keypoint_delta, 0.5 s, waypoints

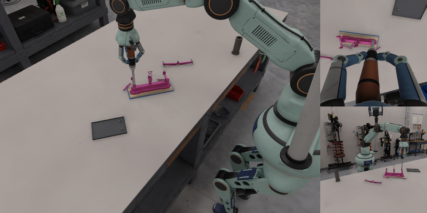R -132 611 860, 1 100 2, -99 0 14, 22, tips 0 -25 145, 15 7 144, -15 7 144. Base. Camera 836, 0 73 69, 100 1 0

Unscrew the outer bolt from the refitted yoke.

R504500496473500524517500473t498530484i483487488m526475474
